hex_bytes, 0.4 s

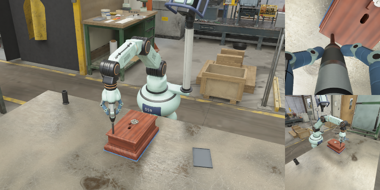R -142 673 1111, 0 100 4, 92 1 -39, 30, tips 0 -23 145, 23 10 145, -16 12 143. Base. Camera 907, 1 45 89, 100 -2 0

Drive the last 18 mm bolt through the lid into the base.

8047F275A800800800E4F800800800800800800800800800800800800
